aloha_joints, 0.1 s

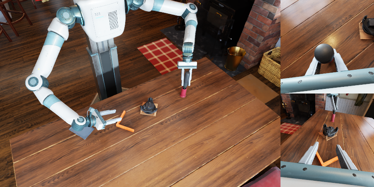R joints 45 48 -71 77 137 -60 79, 563 -180 129, -8 90 -43, 100 8 -1, 64. L joints 40 69 -65 112 58 -47 16, 571 373 141, 43 -25 -87, -50 -87 0, 37. Torso joints 837. Base. Camera 1318 -409 1220, -58 31 -75, 49 87 -2
[0.702, 1.208, -1.135, 1.953, 1.013, -0.818, 0.277, 0.29, 0.781, 0.836, -1.239, 1.349, 2.384, -1.045, 1.376, 0.50, 0.837, 0.000, 0.000, 0.000]

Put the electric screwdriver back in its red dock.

[0.694, 1.203, -1.138, 1.943, 1.006, -0.808, 0.275, 0.00, 0.782, 0.836, -1.241, 1.349, 2.382, -1.046, 1.378, 0.50, 0.837, 0.000, 0.000, 0.000]
